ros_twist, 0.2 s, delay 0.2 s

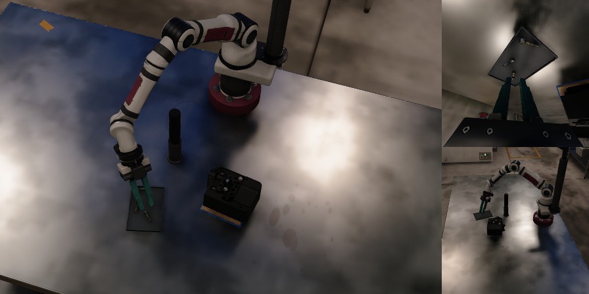R 507 -117 45, 34 36 -87, -72 69 1, 19. Camera 1371 277 1568, -59 -13 -80, -29 96 5

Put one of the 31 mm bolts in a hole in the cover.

twist: {linear: {x: 0.000, y: 0.000, z: 0.000}, angular: {x: 0.00, y: 0.00, z: 0.00}}
gripper: {position: 0.019}
